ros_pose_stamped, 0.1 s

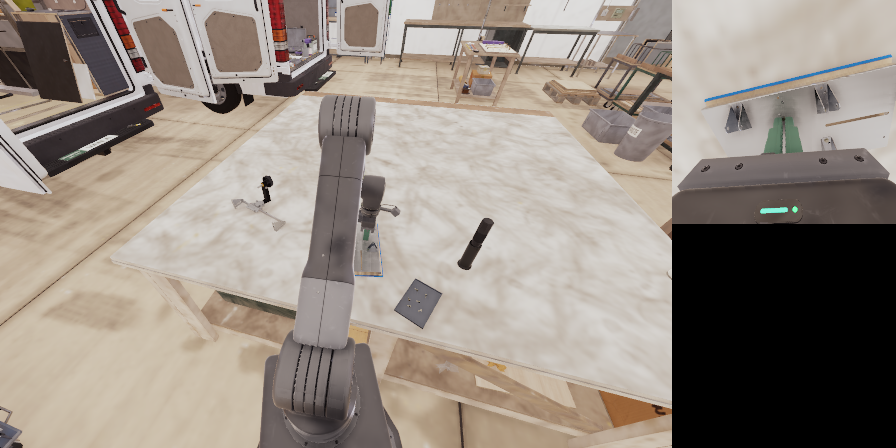R 576 -216 36, 0 3 -100, -95 31 1, 4. Base. Camera -86 -12 736, 72 -10 -68, -13 -99 0
pose: {position: {x: 0.5755, y: -0.2158, z: 0.0360}, orientation: {x: -0.586, y: 0.810, z: 0.013, w: 0.010}}
gripper: {position: 0.0041}
base: {forward: 0.0000, left: 0.0000, turn_left: 0.000}

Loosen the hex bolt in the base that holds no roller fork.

pose: {position: {x: 0.5756, y: -0.2158, z: 0.0360}, orientation: {x: -0.588, y: 0.809, z: 0.012, w: 0.010}}
gripper: {position: 0.0000}
base: {forward: 0.0001, left: 0.0002, turn_left: 0.000}
